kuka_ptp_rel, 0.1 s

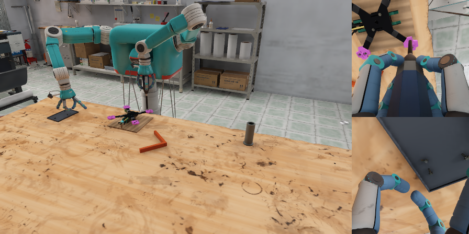R joints 83 59 -106 98 -84 50 45, 461 -265 40, 1 12 -99, -99 -10 -2, 8, tips 0 -11 111, 96 0 108, 0 10 111, -97 0 108. L joints 114 55 -108 131 -79 59 -57, 325 157 190, 0 0 -100, -84 -54 0, 27, tips 0 20 122, 21 0 122, 0 -20 122, -20 0 122. Torso joints 429. Base. Camera 1450 790 635, -83 -34 -44, -38 93 0

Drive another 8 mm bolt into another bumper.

R: PTP_REL {A1 0.47, A2 -0.68, A3 -0.71, A4 -0.66, A5 -0.58, A6 0.94, A7 7.62}
L: GRIP(12.3)
